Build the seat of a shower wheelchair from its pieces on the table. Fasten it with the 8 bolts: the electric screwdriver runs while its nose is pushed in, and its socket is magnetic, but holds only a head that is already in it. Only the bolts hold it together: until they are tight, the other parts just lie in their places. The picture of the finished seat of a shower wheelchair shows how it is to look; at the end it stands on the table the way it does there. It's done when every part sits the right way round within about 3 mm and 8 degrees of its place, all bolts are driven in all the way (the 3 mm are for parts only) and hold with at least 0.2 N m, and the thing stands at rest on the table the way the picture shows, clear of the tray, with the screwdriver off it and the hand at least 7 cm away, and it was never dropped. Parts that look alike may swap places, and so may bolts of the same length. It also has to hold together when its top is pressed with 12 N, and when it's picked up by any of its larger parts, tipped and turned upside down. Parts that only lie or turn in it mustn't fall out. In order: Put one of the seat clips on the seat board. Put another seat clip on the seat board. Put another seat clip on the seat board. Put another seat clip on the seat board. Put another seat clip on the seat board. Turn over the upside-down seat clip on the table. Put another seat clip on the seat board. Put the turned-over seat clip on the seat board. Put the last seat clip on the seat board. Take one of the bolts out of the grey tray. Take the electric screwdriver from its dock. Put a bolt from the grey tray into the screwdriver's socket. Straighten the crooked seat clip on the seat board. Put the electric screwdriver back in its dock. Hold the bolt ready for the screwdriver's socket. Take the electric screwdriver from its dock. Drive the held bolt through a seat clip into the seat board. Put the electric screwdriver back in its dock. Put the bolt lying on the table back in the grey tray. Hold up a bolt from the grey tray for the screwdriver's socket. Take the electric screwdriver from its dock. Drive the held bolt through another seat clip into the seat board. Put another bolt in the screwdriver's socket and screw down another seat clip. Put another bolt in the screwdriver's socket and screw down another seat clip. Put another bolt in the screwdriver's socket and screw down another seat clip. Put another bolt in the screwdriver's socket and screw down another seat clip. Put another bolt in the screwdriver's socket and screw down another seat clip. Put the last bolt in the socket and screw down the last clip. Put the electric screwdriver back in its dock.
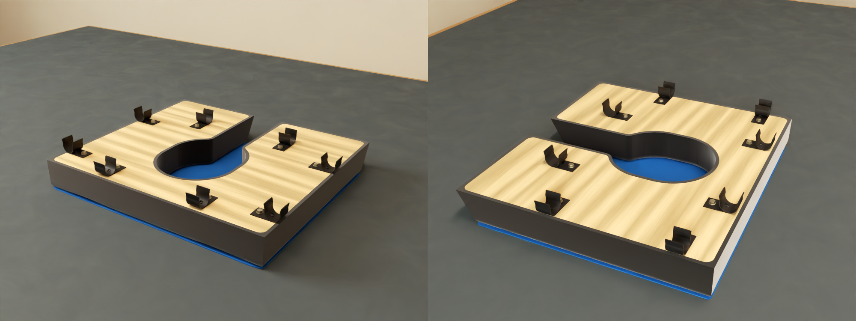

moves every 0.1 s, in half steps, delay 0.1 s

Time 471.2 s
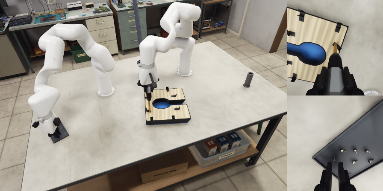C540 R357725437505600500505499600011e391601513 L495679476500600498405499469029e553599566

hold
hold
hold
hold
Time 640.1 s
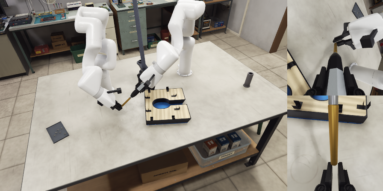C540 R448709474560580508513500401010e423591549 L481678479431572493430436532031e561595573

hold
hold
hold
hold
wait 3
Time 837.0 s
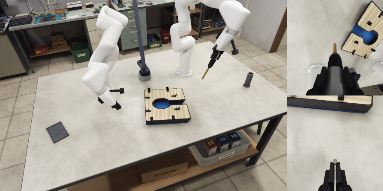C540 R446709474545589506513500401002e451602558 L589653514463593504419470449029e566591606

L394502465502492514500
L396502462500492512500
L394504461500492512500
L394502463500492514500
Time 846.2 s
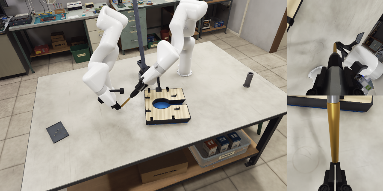C540 R445709474544590506513500401002e451602558 L481677479430571491441435452029e564594572

L498504502439562492500
L498504502441560492500
L498504502445558492500
L498502502452548494500
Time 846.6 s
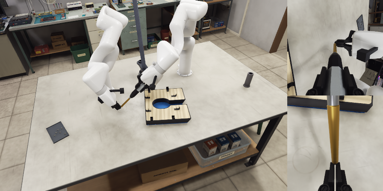C540 R445709474544589506513500401002e451602558 L481677479430571491429432515029e565594572

L498502502466532495500
L498502502480520497500
L496502499
hold
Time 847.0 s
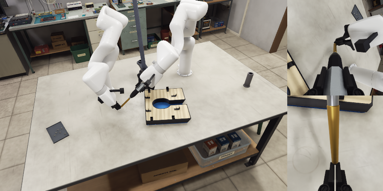C540 R445709474544590506513500401002e451602558 L481678479430571491430436532029e565594572

hold
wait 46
R502500500500500498514
R502500500500500498503
L502498502
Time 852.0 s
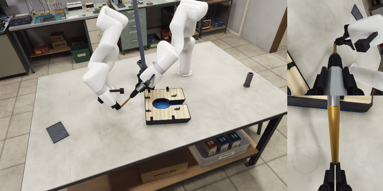C540 R446709474545589506513500401007e451602558 L480678479430571491430436532029e565595572

L512486502
L525470497499496496500
L531462494501490490500
L528462488504484482500
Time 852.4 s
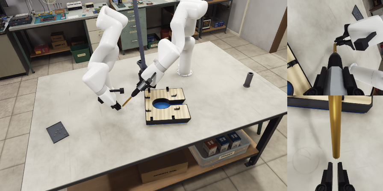C540 R446709474545589506513500401008e451602558 L484674479433573489427438530029e565593576

L525466479507476475500
L518470474510472469500
L514474474513470467500
L516476470514470468500
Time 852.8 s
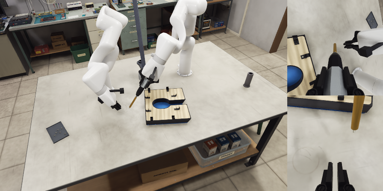C540 R446709474545589506513500401008e451602558 L488668475452586484412453511029e564593577

L518480468514472468500
L518484468516472468500
L518492470518472468500
L520500468521472466500
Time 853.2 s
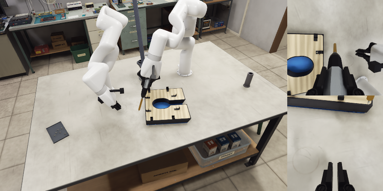C540 R446709474545589506513500401008e451602558 L493665468479597489404478485029e562596567

L523506465523474467500
L522520471520478472500
L517536478515484482500
L504546488510492489500
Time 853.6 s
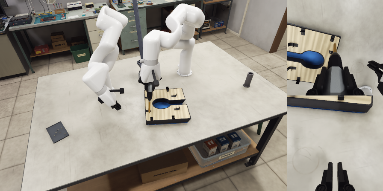C540 R446709474545589506513500401008e451602558 L497669463497600499404496471029e557605553

L499540494505496495500
L496524499
hold
hold
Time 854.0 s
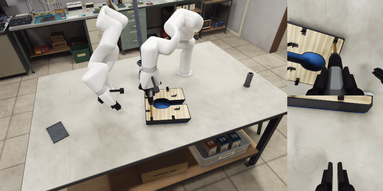C540 R446709474545589506513500401008e451602558 L496675462499600501405499469029e555607551

hold
hold
hold
hold
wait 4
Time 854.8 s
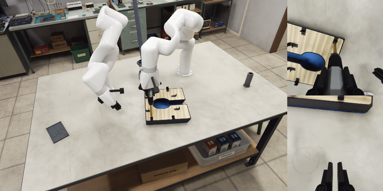C540 R446709474545589506513500401008e451602558 L497675462499600501405499469029e555607551

hold
hold
hold
hold
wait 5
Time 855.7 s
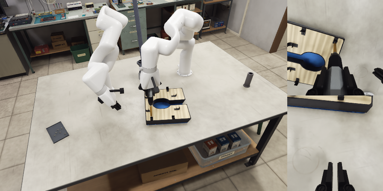C540 R446709474545589506513500401008e451602558 L497675462499600501405499469029e555607551

hold
hold
hold
hold
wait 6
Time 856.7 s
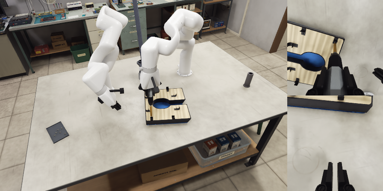C540 R446709474545589506513500401008e451602558 L497675462499600501405499469029e555607551

hold
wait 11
L500498498
L503500494
L505502493500500502500
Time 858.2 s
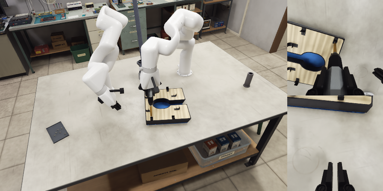C540 R446709474545589506513500401008e451602558 L497675462499600501405499469029e555607551

hold
L502500498
L498498502
L500500502
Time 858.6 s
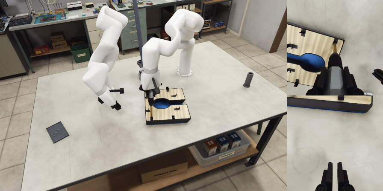C540 R446709474545589506513500401008e451602558 L497675461498600501405498469029e556607551

L500502500
L500504498
hold
hold
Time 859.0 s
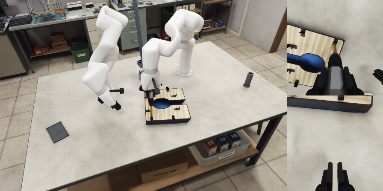C540 R446709474545589506513500401008e451602558 L497676461498600501405498469029e556607550

hold
L500500500
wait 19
L500496500
L500494498
L498494498500500498500
L496494497503500496500
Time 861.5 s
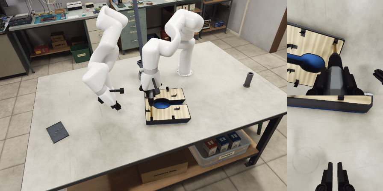C540 R446709474545589506513500401008e451602558 L497676461498600501405499469029e555608550

L496498499
L498500498
L500500498
L498502502
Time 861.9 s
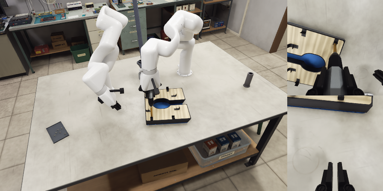C540 R446709474545589506513500401008e451602558 L497676460500600502405500469029e554609549

L500502502
L500502502
hold
hold
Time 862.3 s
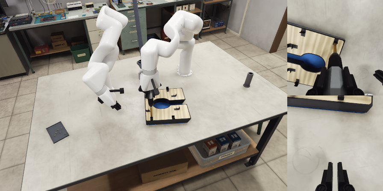C540 R446709474545589506513500401008e451602558 L497677461500600502405500469029e554609549

hold
hold
hold
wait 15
L500498500500500502500
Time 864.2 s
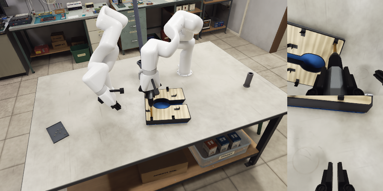C540 R446709474545589506513500401008e451602558 L497677461500600502405500469029e554609549

L500500500
hold
L500500500
L500500500
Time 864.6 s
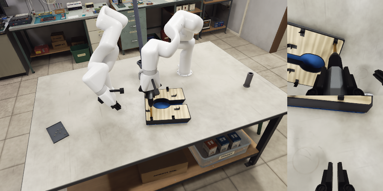C540 R446709474545589506513500401008e451602558 L497677461499600502405499469029e555609549

L502502500
L502502500
L502502500
hold
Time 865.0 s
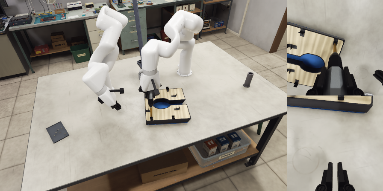C540 R446709474545589506513500401008e451602558 L497677461499600502405499469029e555608549

hold
hold
hold
hold
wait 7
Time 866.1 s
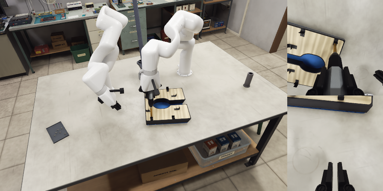C540 R446709474545589506513500401008e451602558 L497677461499600502405500469029e555608549

hold
hold
hold
hold
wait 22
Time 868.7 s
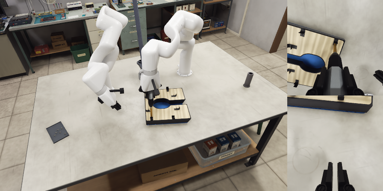C540 R446709474545589506513500401008e451602558 L497677461499600502405500469029e555608549

hold
hold
hold
hold
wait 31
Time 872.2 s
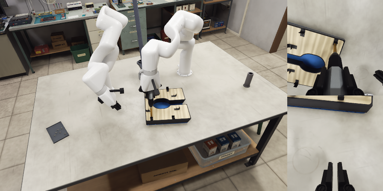C540 R446709474545589506513500401008e451602558 L497677461499600502405500469029e555608549

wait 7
R496500497500498502504 L500504500
R483500494499496504500 L500506502
R464502485499494506500 L500510502
R435506477499492510500e484484451 L500512502
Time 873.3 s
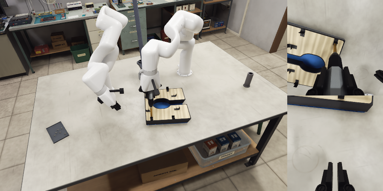C540 R443709473543590506515500401010e450601555 L497677461499600502405500469029e555608550

R413508470498486512500 L500512500
R400510464496484514500e463478430
R391510459496484516500
R388508461496484518500e444480438
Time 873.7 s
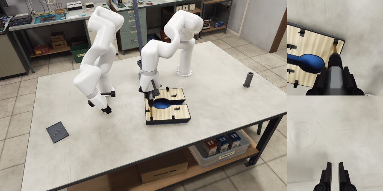C540 R423711466534594509525500403012e442596541 L497678461499600502405500469029e555608549

R384504462496484518500
R390504465496482518500e435486457 L498510502
R396504466494484517500
R402504466494484517500
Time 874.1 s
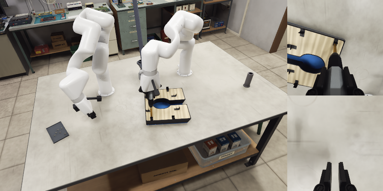C540 R403712460524597509535500406012e427593532 L497678461499600502405500469029e555608549

R404502467494486515500 L500510500
R410500464494486513500e338502516
R402504461492486515500
R396512460492484515500 L500510502
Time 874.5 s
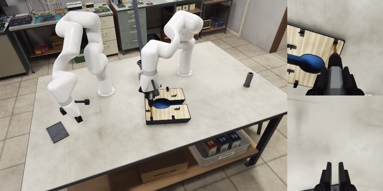C540 R383712453514599506544499410012e398593533 L497678461499600502405500469029e555609549

R392514463492482517500
R388516465492484515500
R393518459492484515500 L500510500
R400526462492486513500e436538483
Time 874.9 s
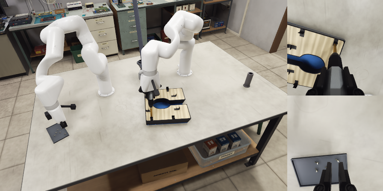C540 R361715445504600502555499416012e381600530 L497678461499600502405500469029e555608550

R418534467492486513500
R444538480495490509500 L500510500
R477536489
R498526498
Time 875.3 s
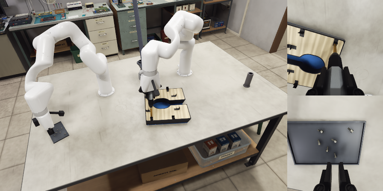C540 R345722439497600498562500421012e372606527 L497678461499600502405500469029e555609549

hold
hold
L498510500
hold
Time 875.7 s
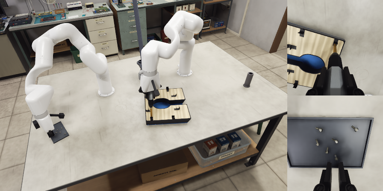C540 R346724439496600497562500421012e371606526 L497678461499600502405500469029e555609549

L500510502
hold
hold
hold
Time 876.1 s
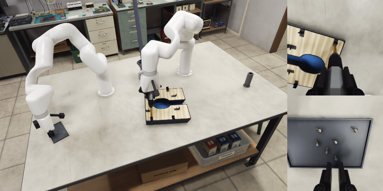C540 R346724439496600497562500421012e371606526 L497679461499600502405500469029e555608549

hold
hold
hold
hold
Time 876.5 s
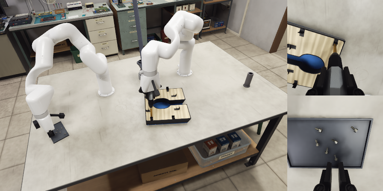C540 R346724439496600497562500421012e371606526 L497679461499600502405500468029e555608549

hold
hold
hold
hold
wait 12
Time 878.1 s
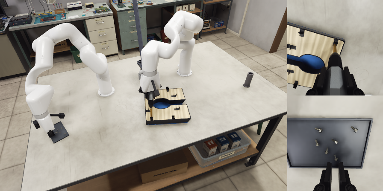C540 R346724439496600497562500421012e371606526 L497679461499600502405500469029e555608549

hold
hold
hold
hold
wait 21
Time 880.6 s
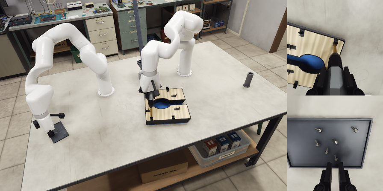C540 R346724439496600497562500421012e371606526 L497679461499600502405500469029e555608549

hold
hold
hold
hold
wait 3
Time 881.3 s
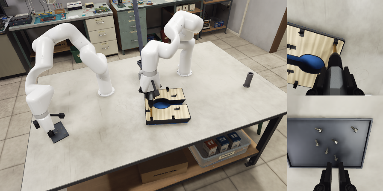C540 R346724439496600497562500421012e371606526 L497679461499600502405500469029e555608549

hold
hold
hold
hold
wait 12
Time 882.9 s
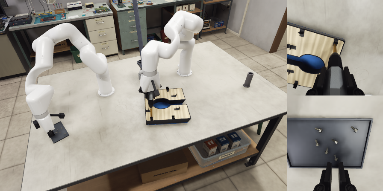C540 R346724439496600497562500421012e371606526 L497679461499600502405500469029e555608549

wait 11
R501500504498498502505
R505498509495494503500
R508496517493488505500
R515492524490480511500
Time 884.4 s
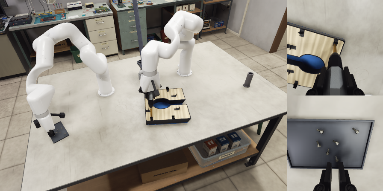C540 R347724440495600495564499423018e373605528 L497679461499600502405500469029e555608549

R517494537488474515497
R525496538484468514500
R519502539484470512500
R519506535484472512500
